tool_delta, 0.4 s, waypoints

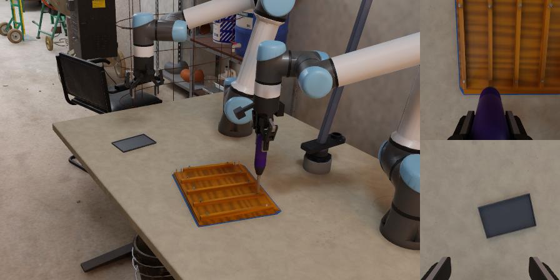R -228 587 1644, 0 100 0, -92 0 -40, 84. L 180 577 1233, 0 100 1, -31 -1 95, 36. Camera 1547, 2 43 90, 100 -4 0

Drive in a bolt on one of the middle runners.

R500500500 L499499504501501500490
